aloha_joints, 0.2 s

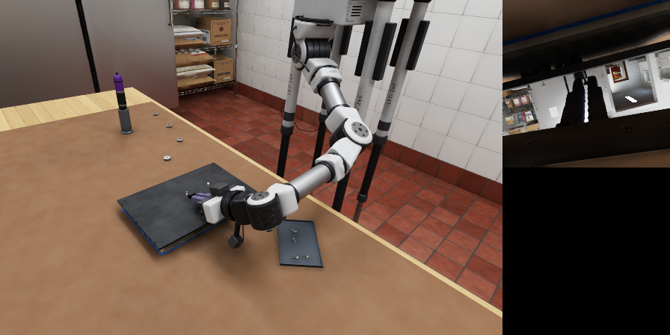R joints -69 63 83 69 50 83 94, 771 118 52, 10 -92 -38, 99 10 4, 6. Torso joints 615. Base. Camera 1101 642 529, -59 -61 -52, -74 67 6
[-1.197, 1.102, 1.453, 1.196, 0.865, 1.453, 1.637, 0.06, 0.615, 0.000, 0.000, 0.000]

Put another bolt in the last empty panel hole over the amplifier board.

[-1.196, 1.103, 1.456, 1.194, 0.870, 1.450, 1.635, 0.03, 0.615, 0.000, 0.000, 0.000]
